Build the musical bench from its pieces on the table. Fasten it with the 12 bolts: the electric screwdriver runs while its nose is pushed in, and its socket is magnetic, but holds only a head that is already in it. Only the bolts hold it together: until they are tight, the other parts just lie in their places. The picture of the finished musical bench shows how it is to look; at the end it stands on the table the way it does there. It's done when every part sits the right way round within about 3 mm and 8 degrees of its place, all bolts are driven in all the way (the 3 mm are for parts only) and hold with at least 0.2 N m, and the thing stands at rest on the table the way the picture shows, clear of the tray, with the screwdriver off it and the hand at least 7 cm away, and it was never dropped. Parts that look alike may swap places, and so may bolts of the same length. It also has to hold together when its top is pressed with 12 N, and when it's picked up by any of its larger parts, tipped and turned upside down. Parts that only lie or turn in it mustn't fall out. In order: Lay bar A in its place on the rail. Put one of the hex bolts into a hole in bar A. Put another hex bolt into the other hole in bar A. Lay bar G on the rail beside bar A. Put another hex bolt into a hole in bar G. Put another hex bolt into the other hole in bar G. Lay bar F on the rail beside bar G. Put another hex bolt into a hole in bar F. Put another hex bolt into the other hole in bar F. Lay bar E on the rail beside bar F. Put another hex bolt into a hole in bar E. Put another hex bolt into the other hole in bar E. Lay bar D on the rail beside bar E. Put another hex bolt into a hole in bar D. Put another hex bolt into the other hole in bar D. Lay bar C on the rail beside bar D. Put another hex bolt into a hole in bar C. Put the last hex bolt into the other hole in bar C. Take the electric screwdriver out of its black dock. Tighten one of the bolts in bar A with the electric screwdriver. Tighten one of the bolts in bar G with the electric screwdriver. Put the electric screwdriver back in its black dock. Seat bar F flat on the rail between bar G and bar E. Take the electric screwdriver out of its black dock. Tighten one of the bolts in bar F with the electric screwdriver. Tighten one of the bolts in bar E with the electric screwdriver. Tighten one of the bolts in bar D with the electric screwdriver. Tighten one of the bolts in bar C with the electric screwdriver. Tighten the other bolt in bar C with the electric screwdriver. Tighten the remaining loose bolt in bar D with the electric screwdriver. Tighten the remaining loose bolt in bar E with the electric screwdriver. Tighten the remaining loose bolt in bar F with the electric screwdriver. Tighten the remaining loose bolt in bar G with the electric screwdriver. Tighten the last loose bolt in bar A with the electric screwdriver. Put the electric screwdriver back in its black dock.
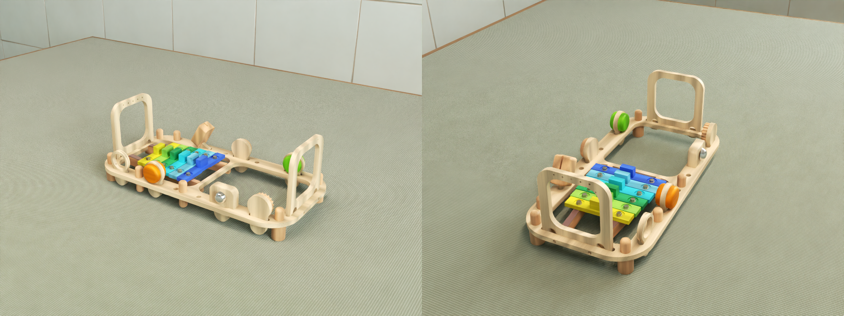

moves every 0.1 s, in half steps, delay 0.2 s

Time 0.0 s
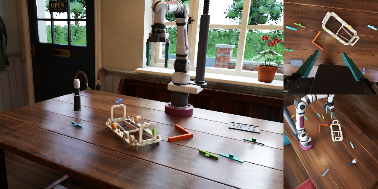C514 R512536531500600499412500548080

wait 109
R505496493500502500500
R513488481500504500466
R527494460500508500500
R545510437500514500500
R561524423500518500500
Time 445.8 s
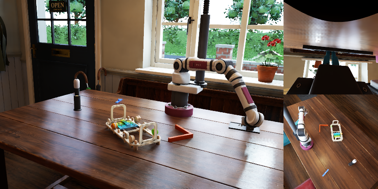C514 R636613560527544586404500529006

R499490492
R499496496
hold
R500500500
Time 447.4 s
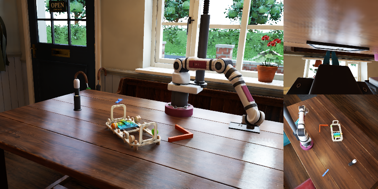C514 R636610558526544586404500529006

R468478461497512517500
R451490446497518525500
R442494440495522529500
R436496441494524532500
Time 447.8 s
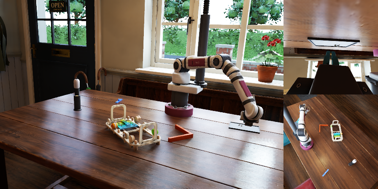C514 R630606551529549582408490538006

R432496444494524532500
R433498445495524529500
R433498447495524529500
R434498449495524529500
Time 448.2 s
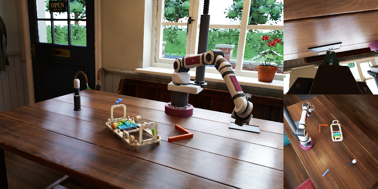C514 R616605538531558575420473554006

R434498449495524529500
R430498450495526529500
R424496455497528529500
R424496461497528527500
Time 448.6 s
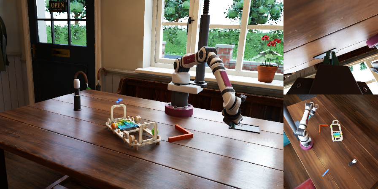C514 R603605529532566568436462567006

R424496463497528527500
R424494465497526527500
R425492467497528527500
R423492470497528527500
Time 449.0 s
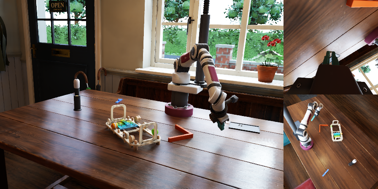C514 R587603520532573560460453579006

R419492470497528527500
R418492473497528527500
R416492477499530527500
R415492481499530525500
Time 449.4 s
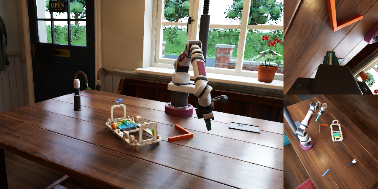C514 R568601513529581551490450586006

R414490486499530525500
R414488488499530525500
R415486490499530525500
R413486492499530525500
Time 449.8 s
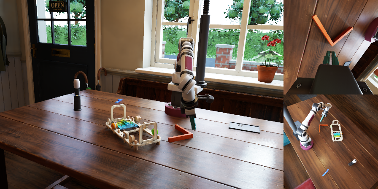C514 R550599510525586544519451585006

R411484494499530525500
R414484498498530523500
R415486502498532523500
R416490506498532523500
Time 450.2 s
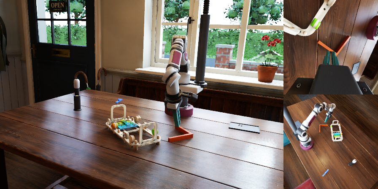C514 R534596508520590539542456580006

R416492508498532523500
R416496510498532523500
R417502512498532523500
R415504516498532523500
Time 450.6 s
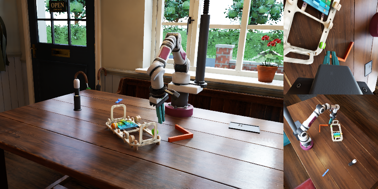C514 R514594510514594532568467565006

R414504518498532523500
R415504522498532523500
R415504526498530523500
R414502530498532523500
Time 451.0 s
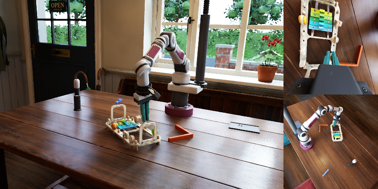C514 R496595514507596528586480547006

R416502532498532521500
R424512530498530521500
R445532523499522516500
R468546514500512510500
